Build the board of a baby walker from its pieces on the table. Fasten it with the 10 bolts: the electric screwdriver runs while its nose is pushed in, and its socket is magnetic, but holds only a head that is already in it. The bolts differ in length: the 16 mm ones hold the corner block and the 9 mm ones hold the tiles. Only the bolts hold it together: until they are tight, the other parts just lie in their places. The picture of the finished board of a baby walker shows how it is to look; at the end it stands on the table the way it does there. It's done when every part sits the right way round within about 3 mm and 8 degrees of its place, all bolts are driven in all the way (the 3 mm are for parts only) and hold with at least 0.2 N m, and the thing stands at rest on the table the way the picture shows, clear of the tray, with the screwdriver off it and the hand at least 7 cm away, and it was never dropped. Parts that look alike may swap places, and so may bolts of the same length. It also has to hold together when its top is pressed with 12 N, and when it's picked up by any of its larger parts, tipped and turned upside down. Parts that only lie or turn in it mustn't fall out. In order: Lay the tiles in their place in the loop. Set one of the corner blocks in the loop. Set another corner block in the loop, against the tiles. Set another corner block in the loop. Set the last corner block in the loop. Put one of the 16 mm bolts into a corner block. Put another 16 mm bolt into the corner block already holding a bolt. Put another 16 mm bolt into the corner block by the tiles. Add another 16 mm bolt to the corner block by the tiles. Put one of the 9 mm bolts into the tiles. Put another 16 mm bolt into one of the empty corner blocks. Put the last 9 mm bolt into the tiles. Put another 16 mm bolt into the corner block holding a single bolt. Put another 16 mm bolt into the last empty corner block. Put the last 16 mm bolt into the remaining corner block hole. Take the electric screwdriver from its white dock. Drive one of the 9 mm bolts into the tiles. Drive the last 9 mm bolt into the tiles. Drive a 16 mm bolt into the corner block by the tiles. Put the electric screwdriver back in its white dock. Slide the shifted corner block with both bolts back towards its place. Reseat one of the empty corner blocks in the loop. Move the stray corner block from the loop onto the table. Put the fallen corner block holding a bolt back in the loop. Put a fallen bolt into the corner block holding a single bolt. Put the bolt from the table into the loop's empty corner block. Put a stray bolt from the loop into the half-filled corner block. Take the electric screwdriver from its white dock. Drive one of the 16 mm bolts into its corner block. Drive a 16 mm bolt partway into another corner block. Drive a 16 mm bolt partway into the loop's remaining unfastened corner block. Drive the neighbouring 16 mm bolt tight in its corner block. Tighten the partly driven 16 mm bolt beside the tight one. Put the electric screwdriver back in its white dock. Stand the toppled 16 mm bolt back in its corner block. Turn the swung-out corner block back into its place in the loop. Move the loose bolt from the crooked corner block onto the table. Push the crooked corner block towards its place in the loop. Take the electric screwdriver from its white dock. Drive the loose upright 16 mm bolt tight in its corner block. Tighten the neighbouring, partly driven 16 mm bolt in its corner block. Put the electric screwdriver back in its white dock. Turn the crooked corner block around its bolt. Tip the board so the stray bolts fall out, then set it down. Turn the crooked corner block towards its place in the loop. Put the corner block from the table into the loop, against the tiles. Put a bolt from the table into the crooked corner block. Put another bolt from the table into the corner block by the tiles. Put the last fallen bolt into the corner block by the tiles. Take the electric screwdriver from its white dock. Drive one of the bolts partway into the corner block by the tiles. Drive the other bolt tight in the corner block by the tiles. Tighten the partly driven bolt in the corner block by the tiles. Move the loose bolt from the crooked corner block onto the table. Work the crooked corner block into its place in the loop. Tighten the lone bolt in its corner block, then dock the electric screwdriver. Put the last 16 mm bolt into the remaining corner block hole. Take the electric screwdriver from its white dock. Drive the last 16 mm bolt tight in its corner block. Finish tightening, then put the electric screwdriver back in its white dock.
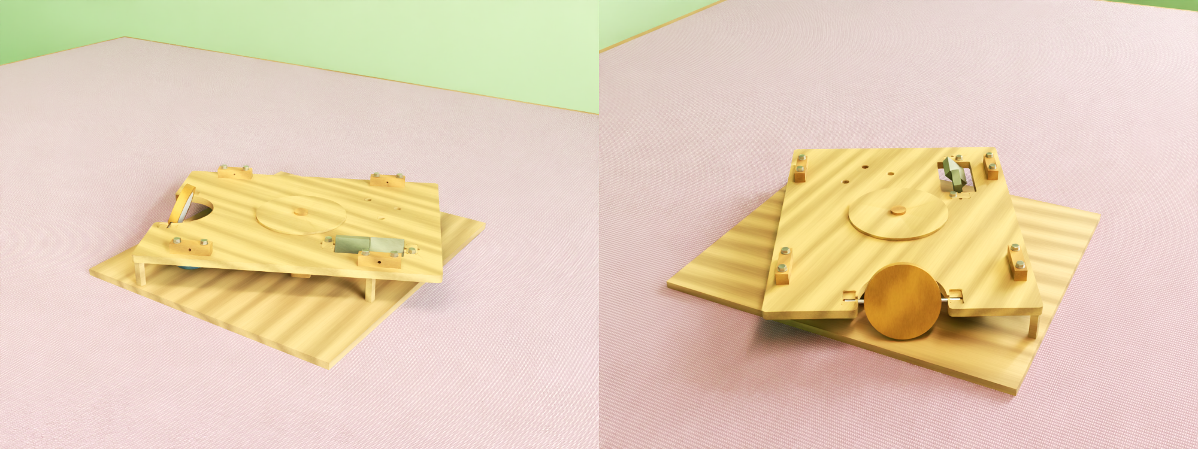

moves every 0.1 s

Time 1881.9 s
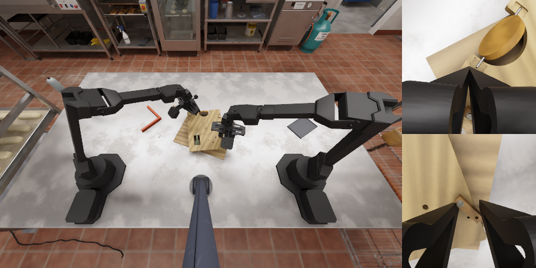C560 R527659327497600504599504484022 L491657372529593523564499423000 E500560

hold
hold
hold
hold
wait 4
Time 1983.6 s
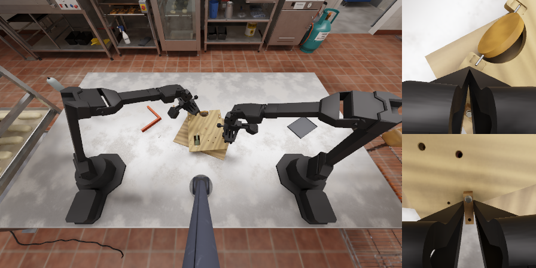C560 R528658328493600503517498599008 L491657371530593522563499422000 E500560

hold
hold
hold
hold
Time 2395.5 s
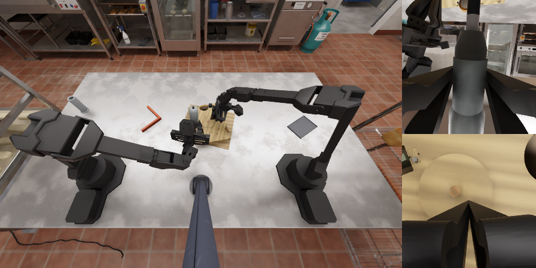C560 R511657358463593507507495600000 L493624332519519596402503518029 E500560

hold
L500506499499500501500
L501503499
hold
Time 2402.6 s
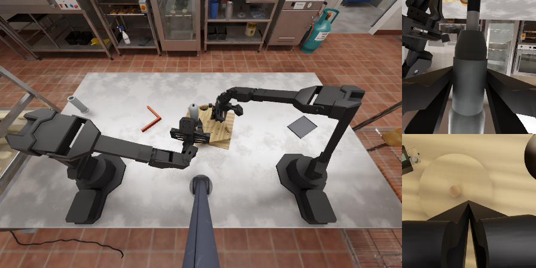C560 R511657358463593507507495600000 L494620332519518597402503519029 E500560

L499467500
L499466501
L499466501
L500468501
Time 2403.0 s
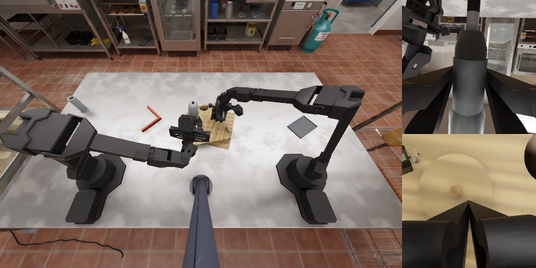C560 R511657358463593507507495600000 L493617332519518597402503519029 E500560

hold
hold
L499476501
hold
hold
L499476501
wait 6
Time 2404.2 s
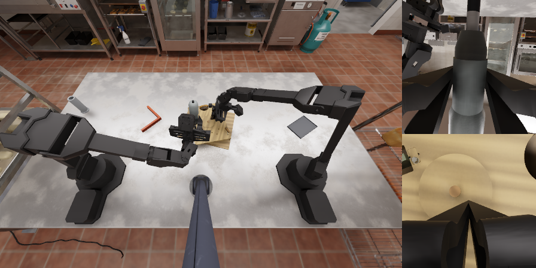C560 R511657358463593507507495600000 L494616332519518597402503519029 E500560

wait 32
L499478501501500495500
hold
hold
hold
hold
hold
hold
hold
hold
hold
hold
hold
L496477502
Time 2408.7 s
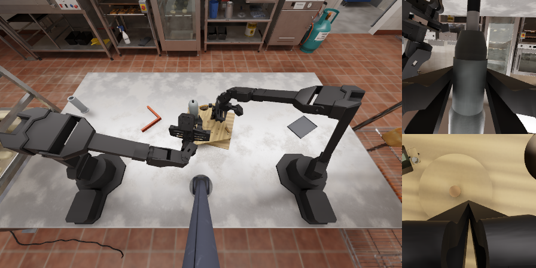C560 R511657358463593507507495600000 L494616332519518597402503519029 E500560

L492476504
L484474507
L474473512502501496500
L465471516
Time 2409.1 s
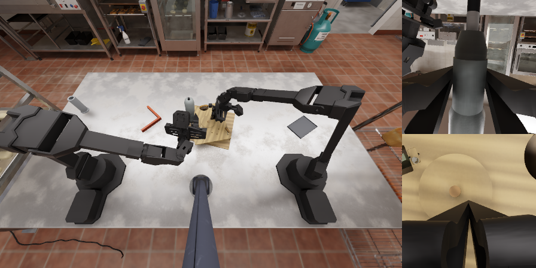C560 R511657358463593507507495600000 L489613334519518596402504519029 E500560

L457469518
L451471518502500496500
L447475517
L449479514
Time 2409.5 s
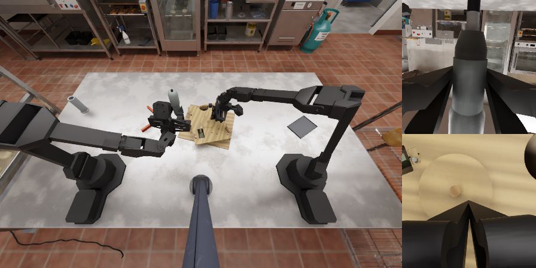C560 R511657358463593507507495600000 L474609339519518597402504518029 E500560

L454483512
L464485509502501497500
L474487506
L484487504
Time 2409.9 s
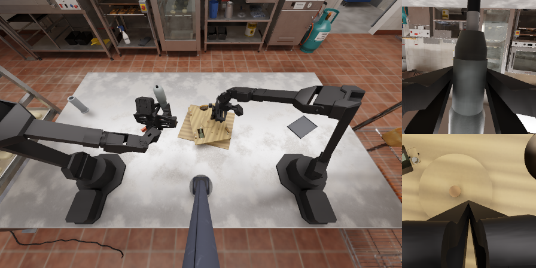C560 R511657358463593507507495600000 L462608342519518597402504518029 E500560

hold
L496488501
L498488501
hold
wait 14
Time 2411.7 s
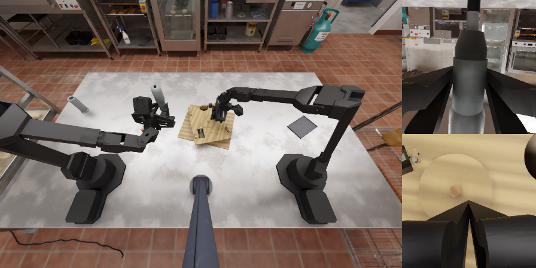C560 R511657358463593507507495600000 L461608342519518597402503519029 E500560

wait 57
R503505499
R500496501501500500500
R497485503502500502500
R496475504503500503500
R496464503502501504500
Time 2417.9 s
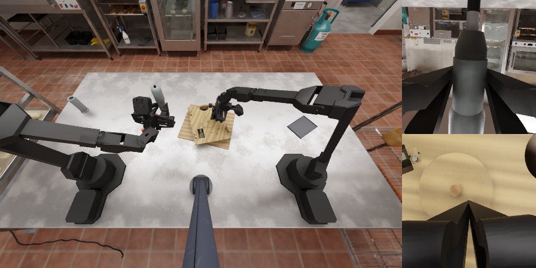C560 R512657358464593507507495600000 L461608342519518597402503519029 E500560

R496452501501505504500
R498447497499509503500
R503455491496514501500
R506468485494517499500
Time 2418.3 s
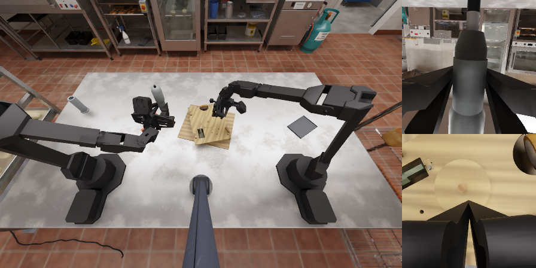C560 R513648356466594506519501598000 L461608342519518597402503519029 E500560

R507477484494519499500
R508482483494520498514
R510486483494521498500
R511487483494521498500
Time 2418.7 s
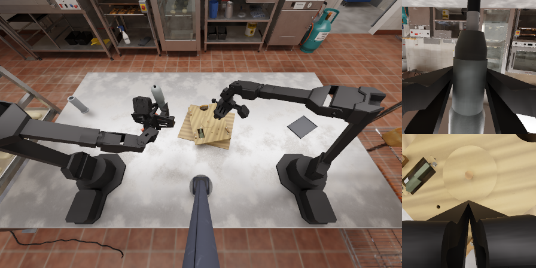C560 R516646351472596505543508590000 L461608342519518597402503519029 E500560

R511487484494521498500
R511488484495521498500
R511488485495521497500
R511488485496521497500
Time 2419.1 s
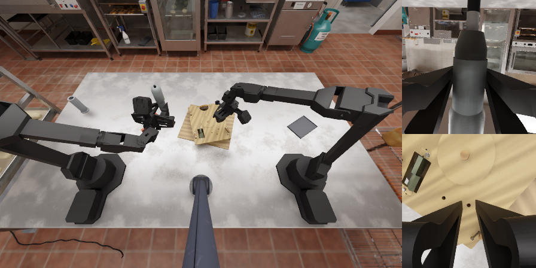C560 R520647346478597503565512575014 L461608342519518597402503519029 E500560

R511488485496521497500
R511488486497522497500
R512488486497522497500
R512487486498522497500
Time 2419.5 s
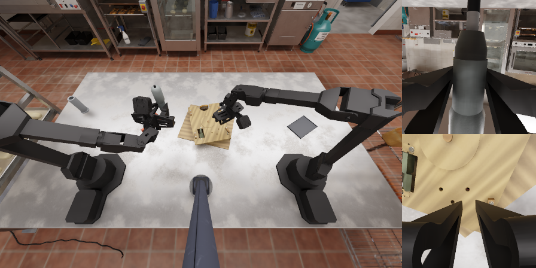C560 R523647342485599503583512555014 L461608342519518597402503519029 E500560

R513488487498522497500
R513488488499521498500
R513489489499521498500
R512491490500520498500
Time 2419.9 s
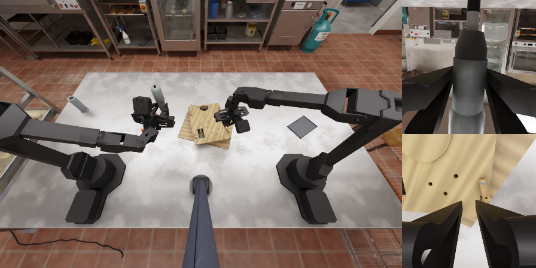C560 R528646338490599503595508531014 L461608342519518597402503519029 E500560

R511493490500519498500
R510498490501517498500
R509508492500514497500
R507516494500510498500
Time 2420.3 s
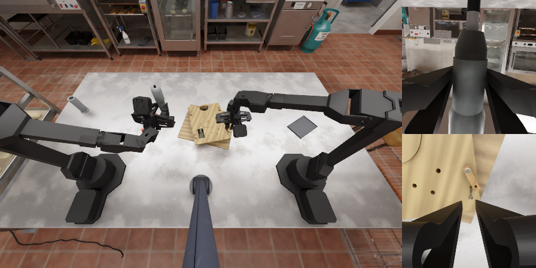C560 R531649335496600503599504512014 L461608342519518597402503519029 E500560

R503517497501506499500
R501517499
hold
hold
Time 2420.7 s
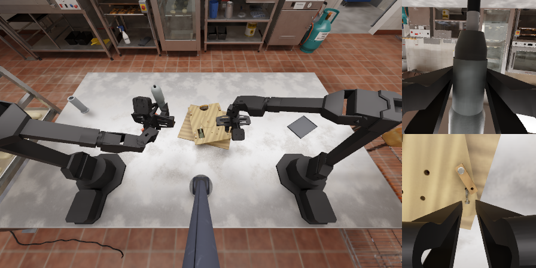C560 R532654334497600503600503508014 L461608342519518597402503519029 E500560

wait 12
R499499500
hold
hold
hold
hold
hold
R499499499
R498502499
R498504499
